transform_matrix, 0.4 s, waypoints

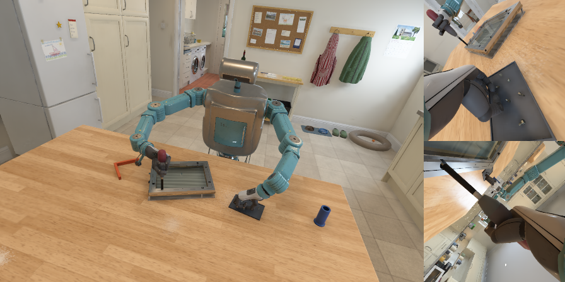R 769 -171 954, 90 43 -4, -43 90 0, 0, tips 36 62 103, 20 35 71, 6 34 70. L 658 179 764, 0 1 -100, -9 100 1, 4, tips 17 -33 106, 18 -61 108, 6 -44 74. Base. Camera 1406 153 1501, -86 -18 -48, -26 96 10
right matrix: -0.031 -0.433 0.901 0.769 -0.018 0.901 0.433 -0.171 -0.999 -0.003 -0.036 0.954; gripper: 0.000; thumb: 0.036 0.062 0.103; index: 0.020 0.035 0.071; middle: 0.006 0.034 0.070
left matrix: -0.996 -0.088 -0.002 0.658 -0.088 0.996 0.006 0.179 0.001 0.007 -1.000 0.764; gripper: 0.004; thumb: 0.017 -0.033 0.106; index: 0.018 -0.061 0.108; middle: 0.006 -0.044 0.074
base: 0.000 0.000 0.000

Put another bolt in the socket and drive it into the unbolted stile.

right matrix: -0.037 -0.433 0.901 0.768 -0.021 0.901 0.433 -0.171 -0.999 -0.003 -0.042 0.948; thumb: 0.034 0.065 0.102; index: 0.022 0.047 0.056; middle: 0.005 0.044 0.057
left matrix: -0.997 -0.080 -0.002 0.657 -0.080 0.997 0.007 0.180 0.002 0.007 -1.000 0.758; gripper: 0.000; thumb: 0.017 -0.038 0.106; index: 0.018 -0.057 0.108; middle: 0.007 -0.043 0.073
